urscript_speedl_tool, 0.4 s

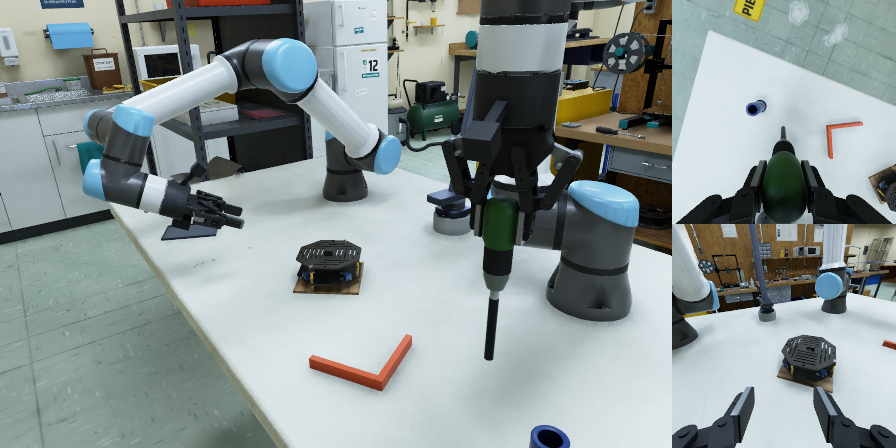R -241 383 995, 88 41 23, 23 5 -97, 61. L 164 199 478, -1 100 1, -82 -2 58, 36. Camera 1295, -2 38 92, 100 5 0

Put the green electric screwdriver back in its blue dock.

speedl(in_tool([0.000, 0.000, 0.000, 0.00, 0.00, 0.00]), a=5) # right
rq_move(74) # right
speedl(in_tool([0.082, -0.169, 0.031, 0.00, 0.00, 0.00]), a=5) # left
rq_move(176) # left
